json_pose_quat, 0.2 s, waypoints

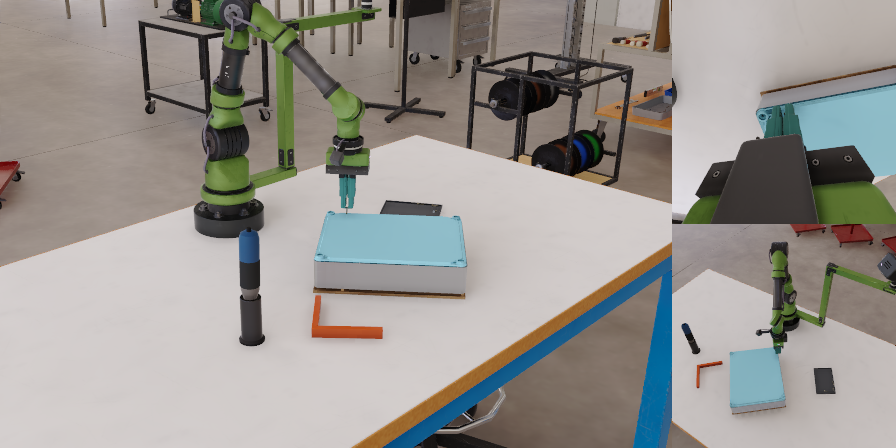R 282 122 106, 0 0 -100, 78 63 0, 5. Camera 1523 -1155 803, -65 65 -39, 71 71 0
{"arm": {"position": [0.282, 0.122, 0.106], "rotation": [0.001, -0.432, -0.902, 0.002], "gripper": 0.005}}

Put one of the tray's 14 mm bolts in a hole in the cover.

{"arm": {"position": [0.281, 0.120, 0.110], "rotation": [-0.002, -0.432, -0.902, -0.002]}}
